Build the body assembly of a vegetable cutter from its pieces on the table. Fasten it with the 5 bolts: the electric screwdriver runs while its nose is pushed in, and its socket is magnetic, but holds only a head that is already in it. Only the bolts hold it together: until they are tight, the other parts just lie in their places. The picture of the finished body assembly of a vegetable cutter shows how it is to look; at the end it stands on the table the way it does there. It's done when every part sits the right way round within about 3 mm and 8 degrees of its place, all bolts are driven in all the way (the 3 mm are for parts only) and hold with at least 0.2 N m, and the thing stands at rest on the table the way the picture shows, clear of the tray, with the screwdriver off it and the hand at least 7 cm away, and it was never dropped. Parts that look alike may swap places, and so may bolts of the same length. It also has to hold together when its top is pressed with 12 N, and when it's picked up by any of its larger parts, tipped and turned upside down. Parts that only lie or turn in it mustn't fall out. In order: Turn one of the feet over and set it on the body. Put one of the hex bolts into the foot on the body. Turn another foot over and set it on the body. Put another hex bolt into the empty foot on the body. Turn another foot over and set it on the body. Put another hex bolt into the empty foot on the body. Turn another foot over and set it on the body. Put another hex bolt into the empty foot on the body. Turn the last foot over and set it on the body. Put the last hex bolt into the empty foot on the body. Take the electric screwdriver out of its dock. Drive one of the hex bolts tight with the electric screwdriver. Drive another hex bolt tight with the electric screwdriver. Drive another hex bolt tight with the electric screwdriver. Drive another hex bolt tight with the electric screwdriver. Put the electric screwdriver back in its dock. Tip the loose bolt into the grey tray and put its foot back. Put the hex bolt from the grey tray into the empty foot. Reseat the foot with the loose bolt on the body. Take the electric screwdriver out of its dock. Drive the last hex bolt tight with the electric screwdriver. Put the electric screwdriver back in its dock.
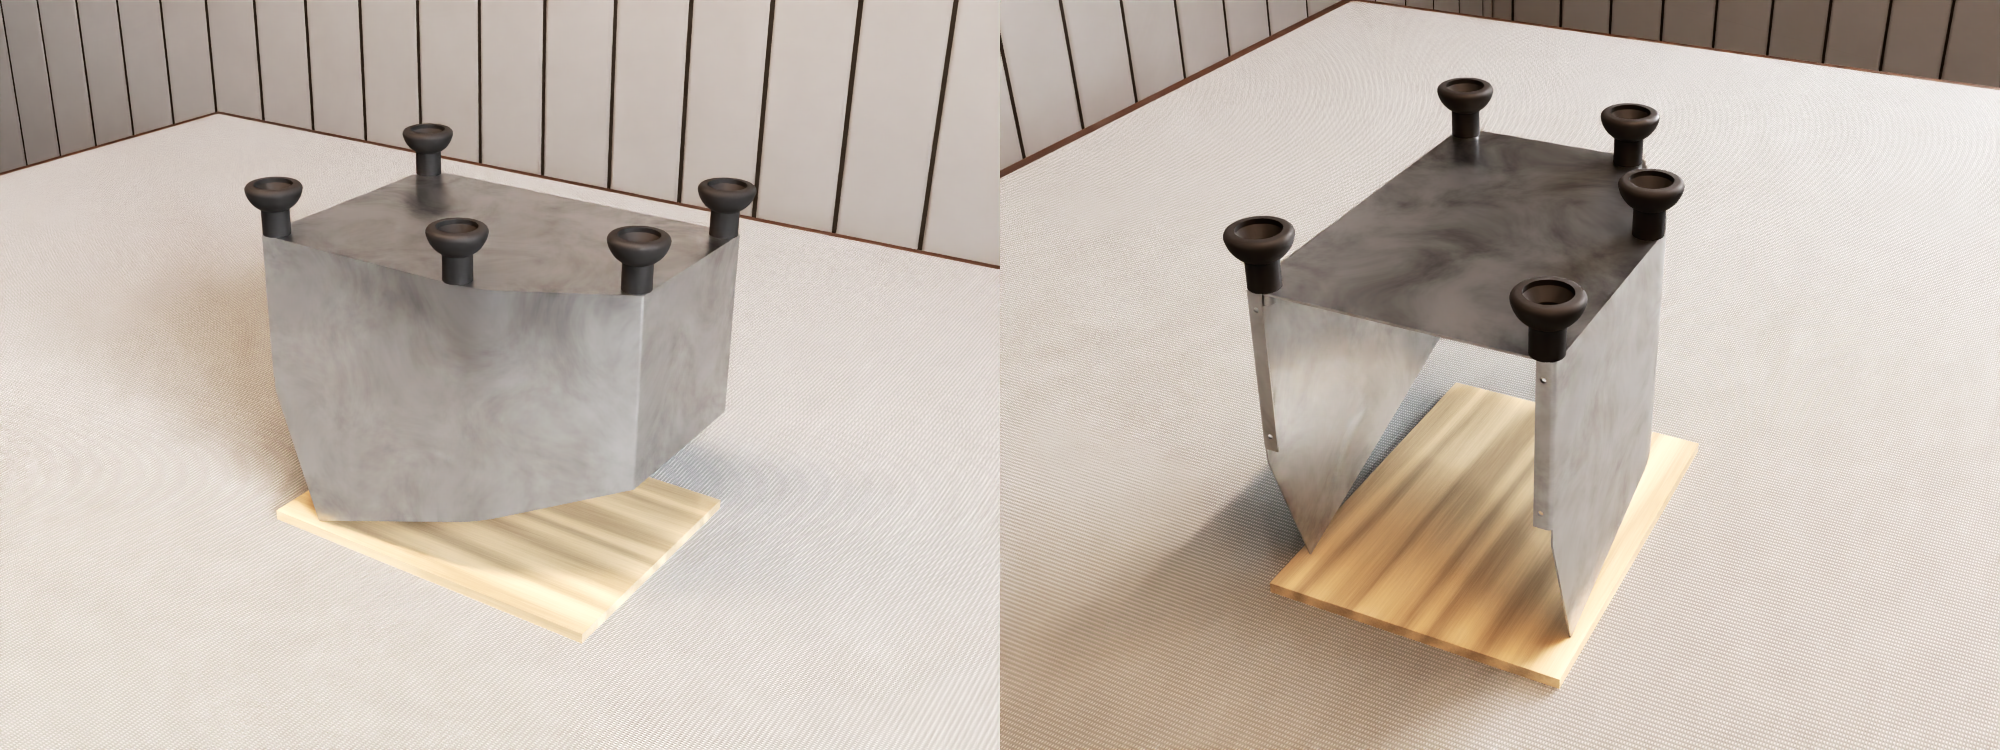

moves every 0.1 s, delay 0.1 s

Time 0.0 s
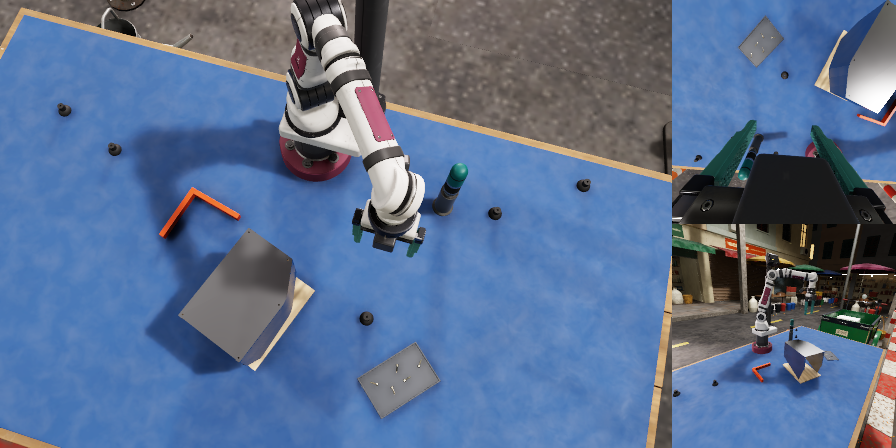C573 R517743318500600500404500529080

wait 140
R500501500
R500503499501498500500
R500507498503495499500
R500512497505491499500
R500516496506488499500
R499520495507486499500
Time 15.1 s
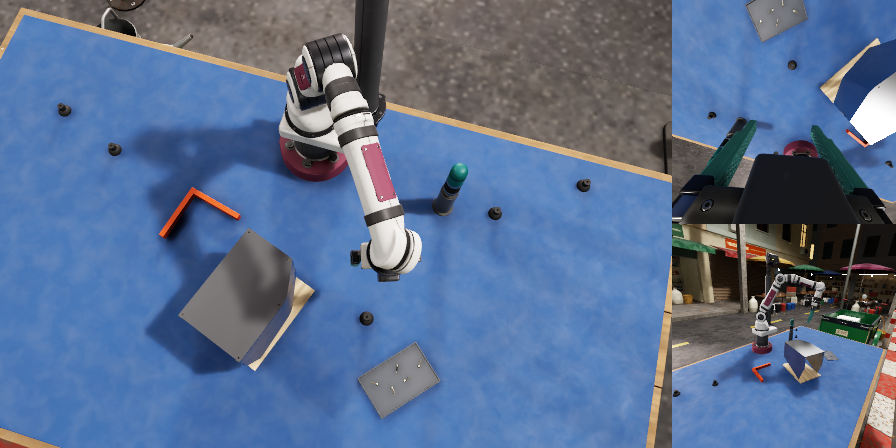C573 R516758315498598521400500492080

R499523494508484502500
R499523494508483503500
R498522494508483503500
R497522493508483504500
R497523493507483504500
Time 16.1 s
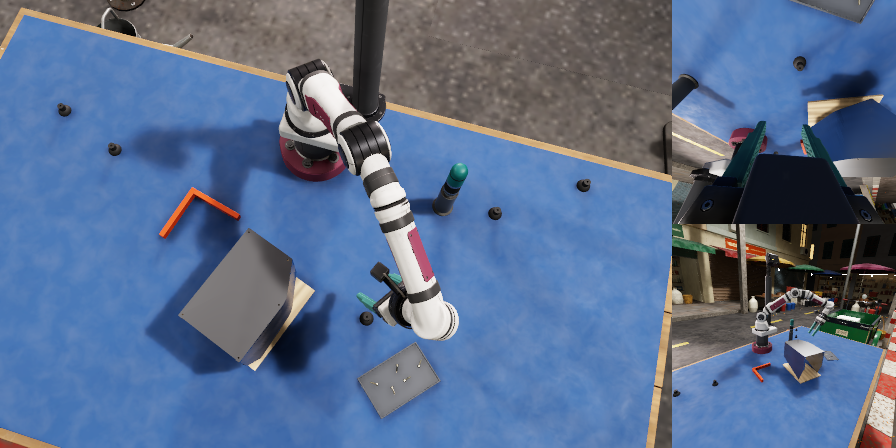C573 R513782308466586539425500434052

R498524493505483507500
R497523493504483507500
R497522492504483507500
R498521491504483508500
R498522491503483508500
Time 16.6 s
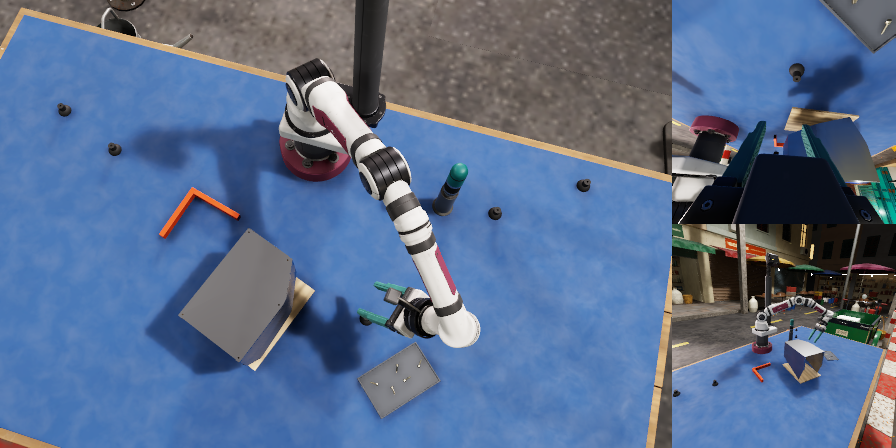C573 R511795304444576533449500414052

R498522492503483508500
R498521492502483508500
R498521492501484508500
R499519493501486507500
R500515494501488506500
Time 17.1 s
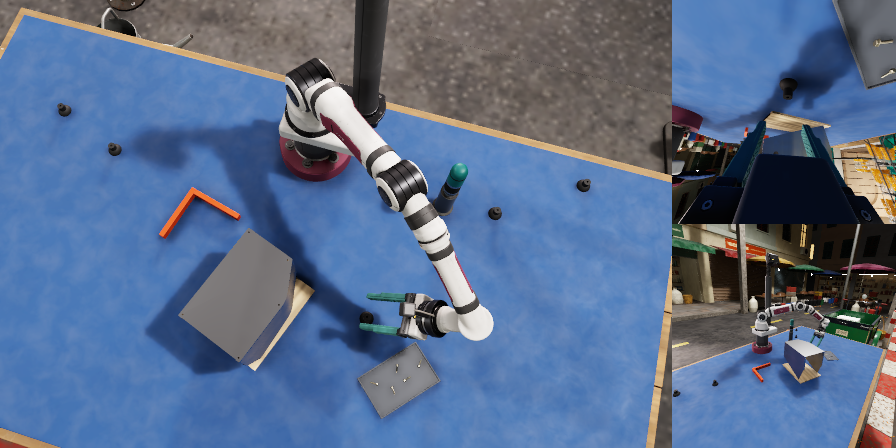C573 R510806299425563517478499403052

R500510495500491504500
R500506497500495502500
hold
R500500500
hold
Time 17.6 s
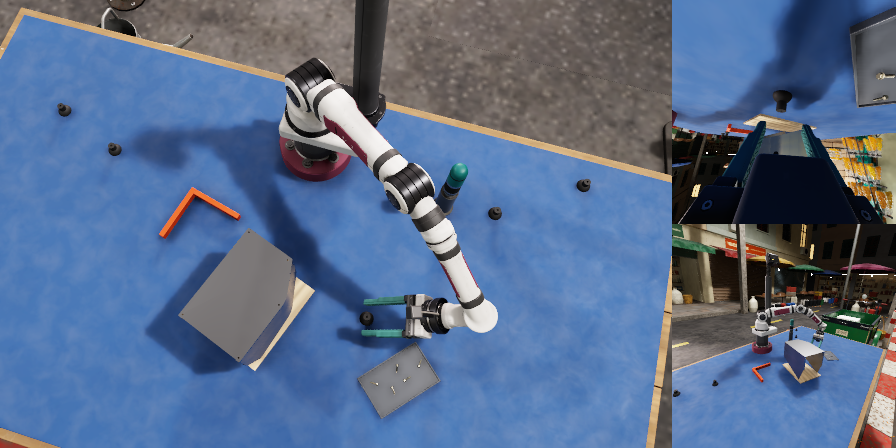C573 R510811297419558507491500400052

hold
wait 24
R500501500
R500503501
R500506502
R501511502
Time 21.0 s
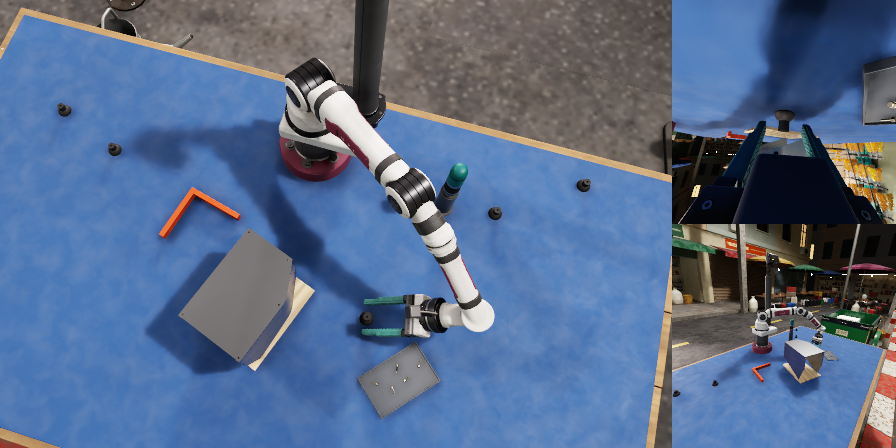C573 R511820299419558507491500400052

R501506500
R500503500500500500494
R500501500
R500500500500500500494
hold
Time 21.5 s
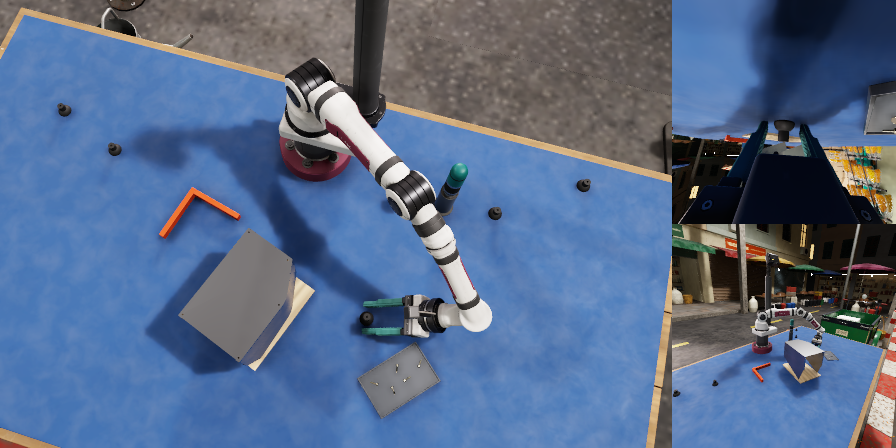C573 R511822299419558507492500400046

R500500500500500500494
hold
R500500500500500500494
hold
R500500500500500500494
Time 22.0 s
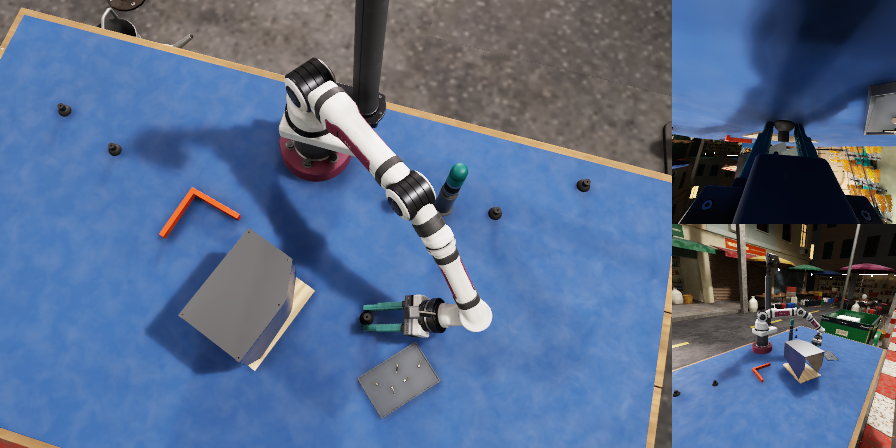C573 R511822299419558507492500400031

hold
R500500500500500500494
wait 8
R500498500
R501496500500500499500
R502493499500499497500
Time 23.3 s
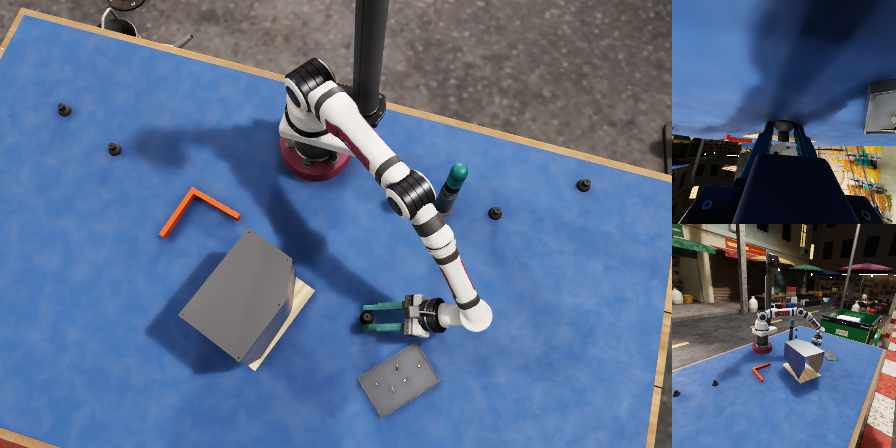C573 R511822299419558506492500400030

R504490499500498494500
R507490499500497490500
R509492500500496487500
R511494500500495485500
R513496500500494483500
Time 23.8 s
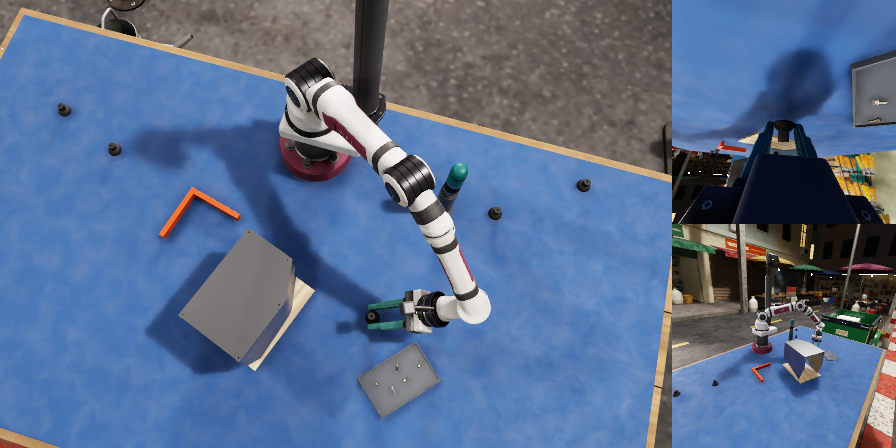C573 R514818298430571501498500400030

R513498500500494482500
R513499500501494482500
R512499501502494482500
R512500502502494483500
R512500501503494483500
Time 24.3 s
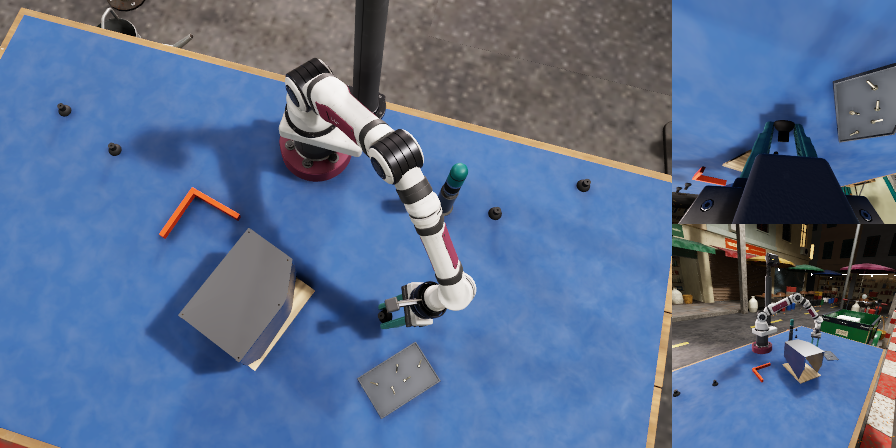C573 R520817298456590496509500400030

R512500500503494482500
R512501500503494482500
R512501501504494483500
R512500500504494483500
R513501500504494483500
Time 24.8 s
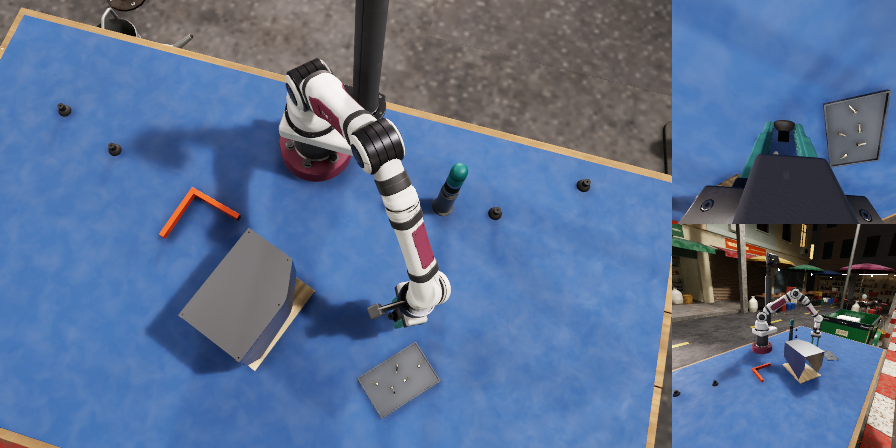C573 R527818299487599498521500402030

R513501500505494483500
R512502500505494483500
R512502500505494483500
R513501501506493483500
R514501501507493483500
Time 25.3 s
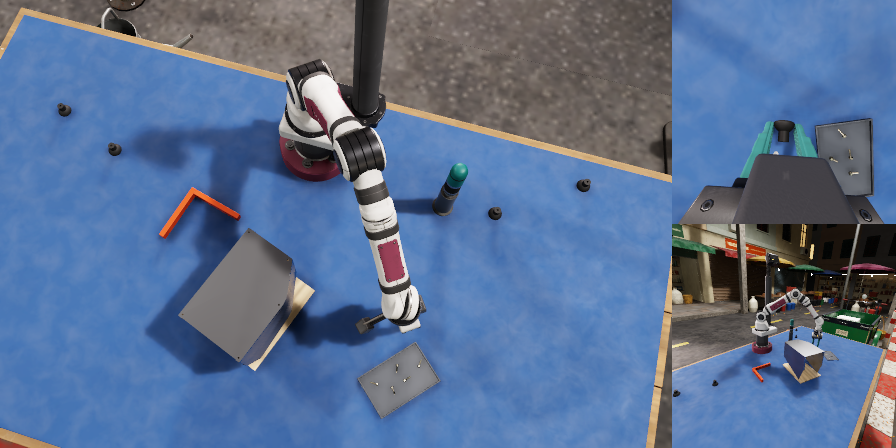C573 R534819298518598506532500405030

R514500501507494483500
R514501501507494483500
R514501501507494483500
R514500501508494484500
R513500501508494484500
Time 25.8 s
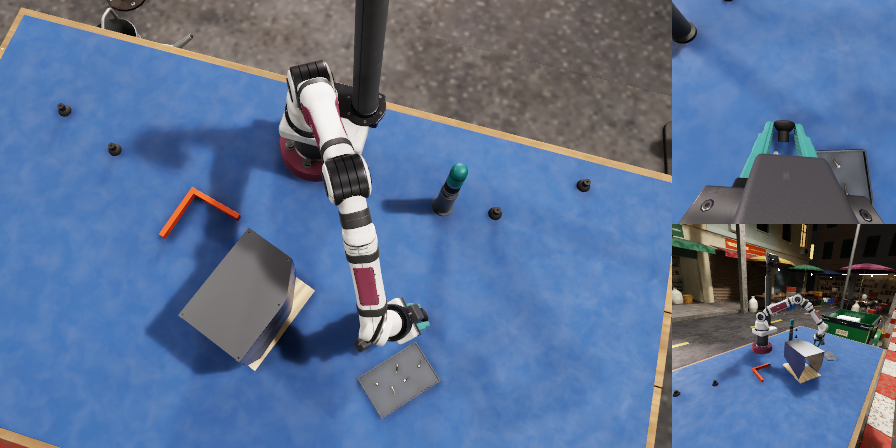C573 R541819299545587522543500410030

R513500501508494484500
R512501501508494485500
R511504501508495487500
R509506501507496489500
R506506500504498492500
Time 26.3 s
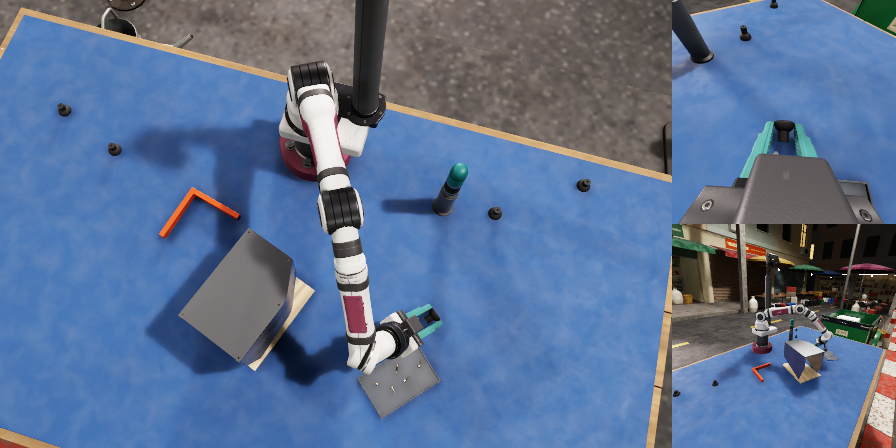C573 R548821299562568540553501415030

R504506500502499495500
R502505500
R501504499501500499515
R500502499500500500513
R500501500500500500500
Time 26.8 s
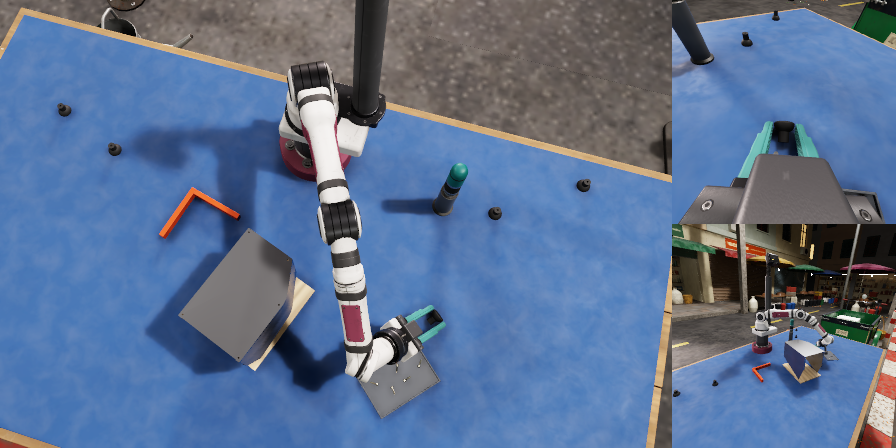C573 R549823299566562543555500416039

hold
hold
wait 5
R500500500499500501500
R500500500499500502500
R501500500497500504500
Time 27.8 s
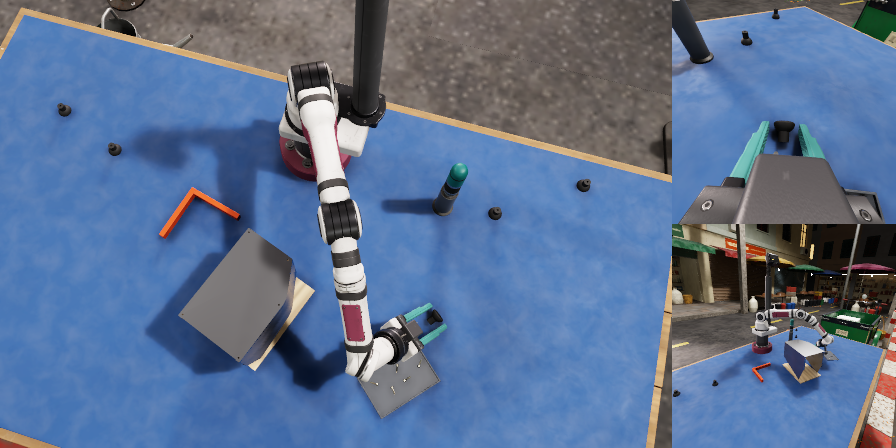C573 R549823299565563542555500416043

R501500500495500508500
R501500501493500511500
R501501501491500513500
R500501501490500515500
R500501501490500516500
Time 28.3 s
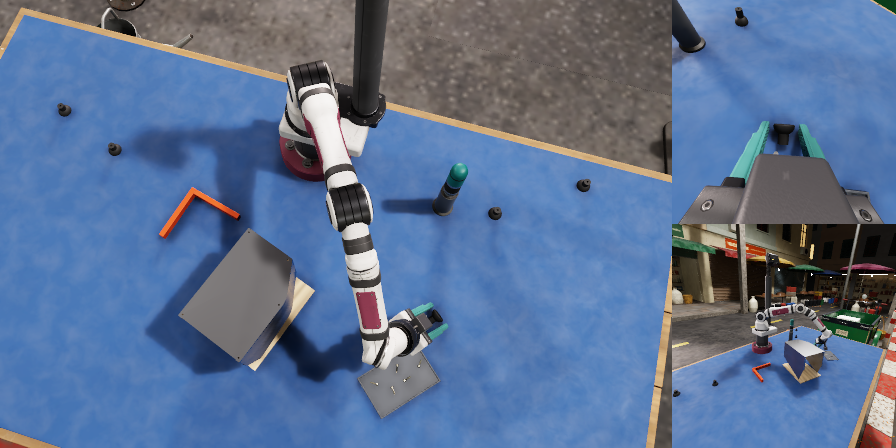C573 R550824299552578534554500416043

R501501500490499516500
R501501500489499515500
R500500501489500515500
R499500500490500516500
R499500499490500516500
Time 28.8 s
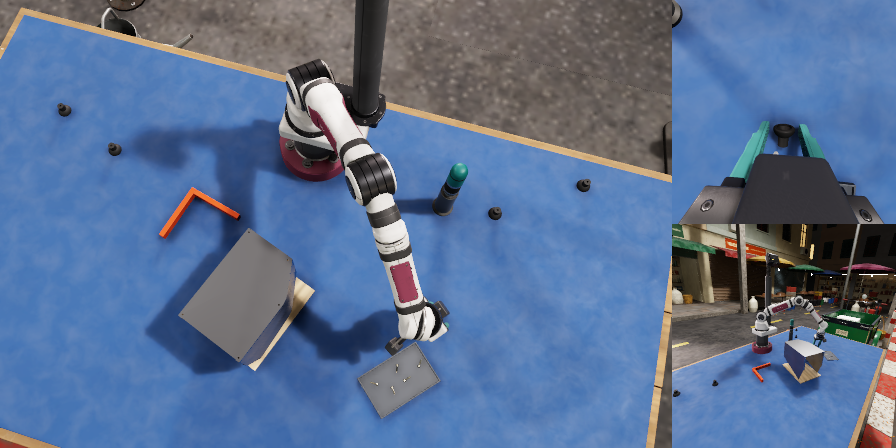C573 R550824299527595517555500416043

R499500500490500516500
R499500501490500516500
R499500500489500515500
R499500499489500515500
R499500500490500516500
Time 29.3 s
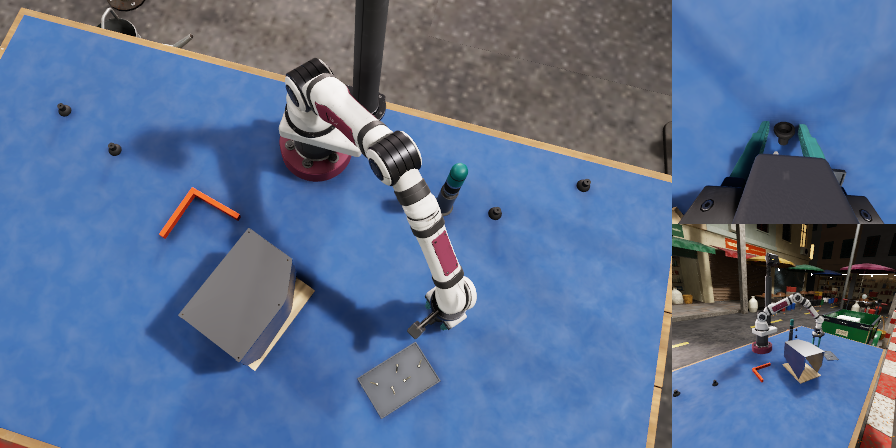C573 R549823299499600498555499416043

R499500500490500516500
R499500499489500516500
R499499498489500516500
R499499499489500515500
R499500499489500515500
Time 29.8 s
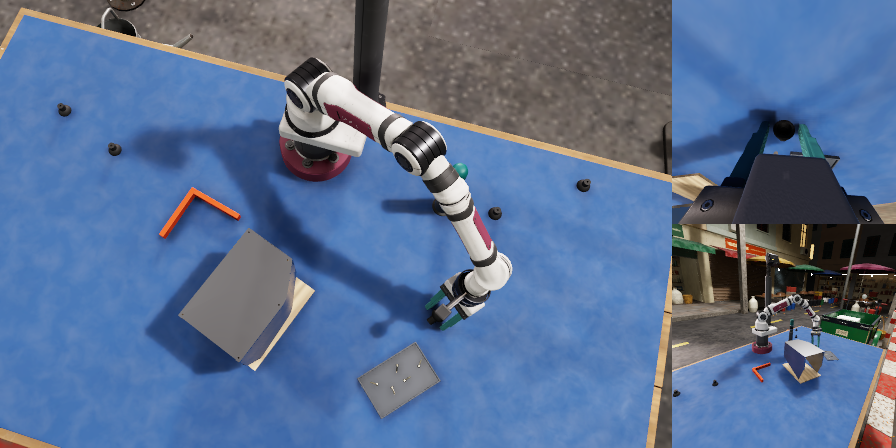C573 R549823299470593480555500416043

R499500499490500516500
R499499499490500516500
R499499499489500515500
R499499499490500514500
R500499500491499513500
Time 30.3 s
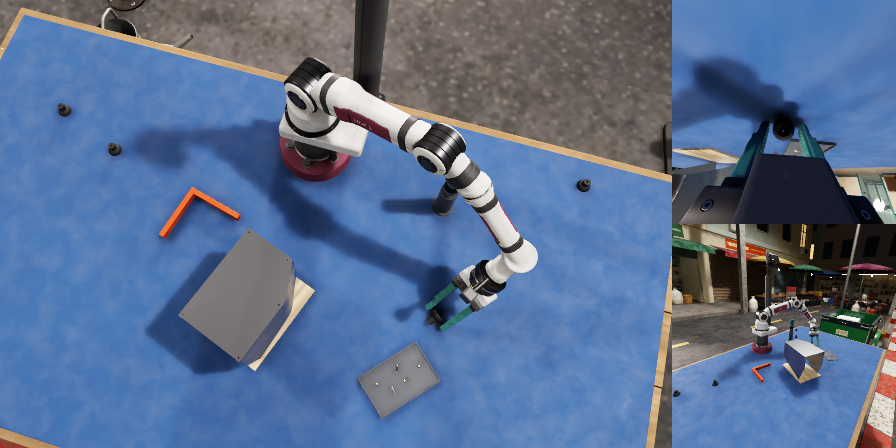C573 R549822298445576464555500416043

R500499500493499510500
R500500500495500506500
R499500500497500504500
R499500500499500502500
hold
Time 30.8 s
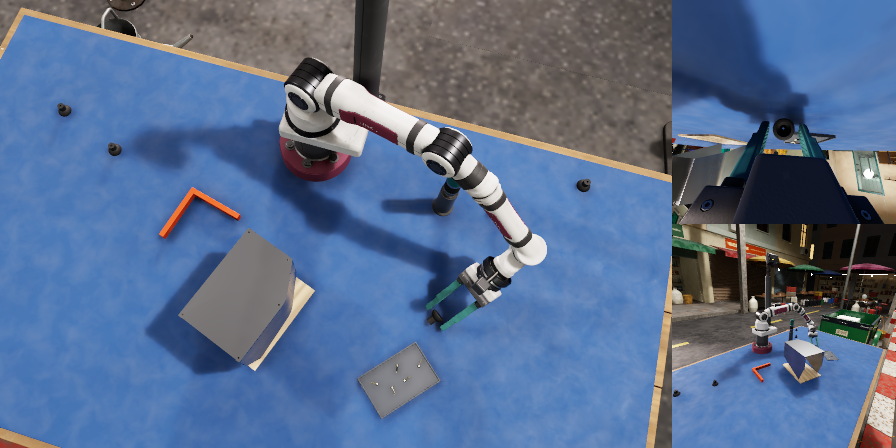C573 R549822298436564457555499417043

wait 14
R500500500500500500494
hold
hold
R500500500500500500494
hold
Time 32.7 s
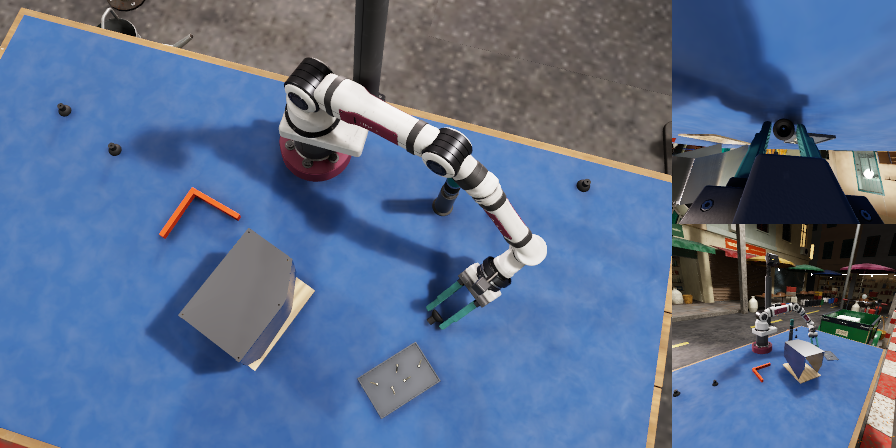C573 R549822298436564457555500416037

R501500500500500500494
hold
R500500500500500500494
hold
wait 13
R499498501
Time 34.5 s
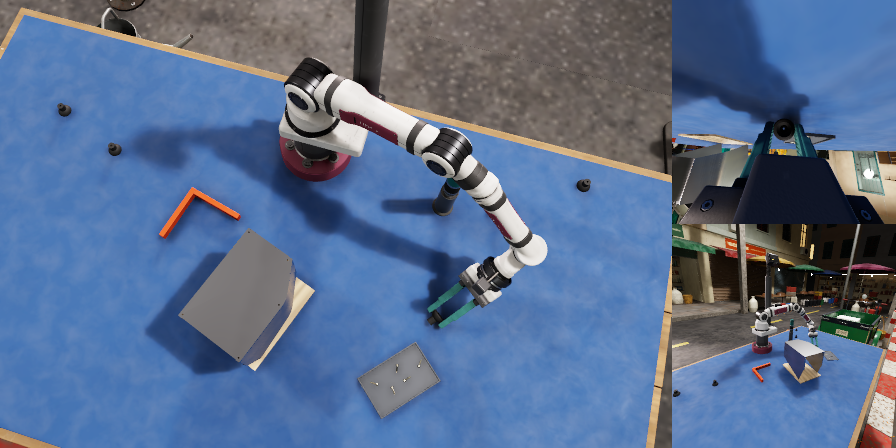C573 R549822298436564457555500416030

R498494501501500499500
R496489501502501498500
R491484501503502496500
R483479503504503493500
R475476506506504490500
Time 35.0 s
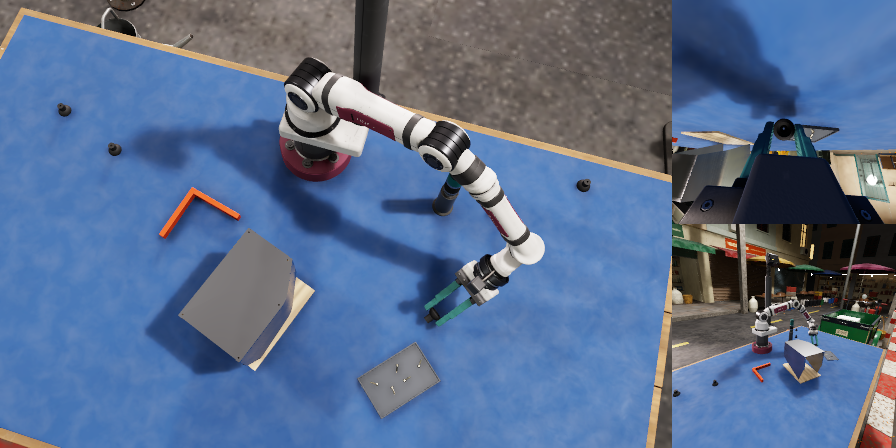C573 R546816299439568460554499416030

R469476507509505488500
R467477505510506487500
R466476503510506486500
R465475501509506485500
R464475502509506485500
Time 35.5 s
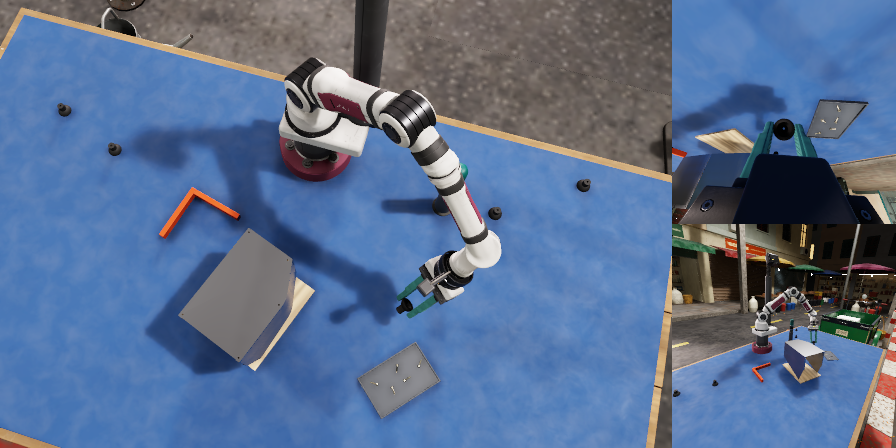C573 R529804302456587476546499411030

R462475503509506485500
R461475505509506484500
R461476507508506484500
R460476509508506484500
R460476510508505484500
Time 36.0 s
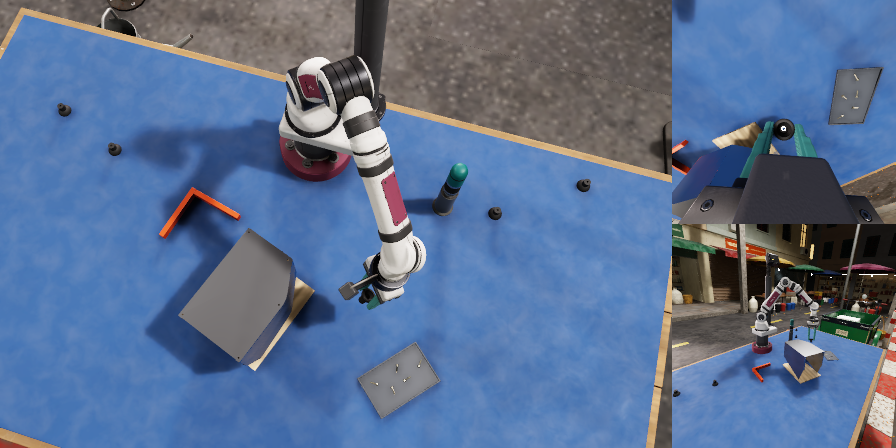C573 R508791305483598493537500407030

R460475511507505484500
R459474513507506484500
R459474515507506484500
R461475517507505485500
R464479518506505485500
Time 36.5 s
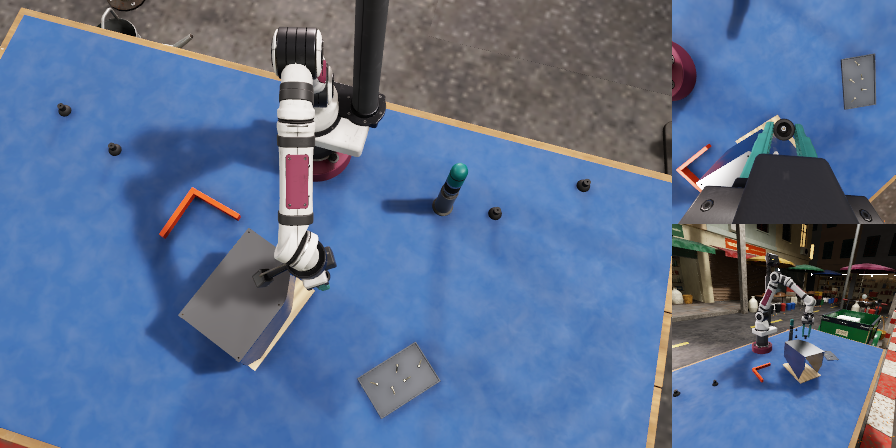C573 R487778312515599504527500404030

R468483518505504486500
R475491515504503489500
R483497511503502492500
R490501506502501496500
R495502502502501499500
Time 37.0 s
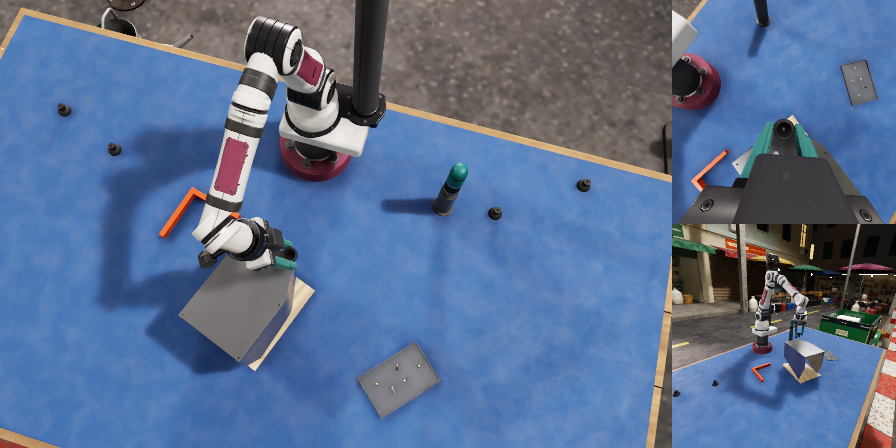C573 R473772320536593508520501402030

R498502501
R499501500500500500500
R500500500
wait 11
R500501500
R500503500
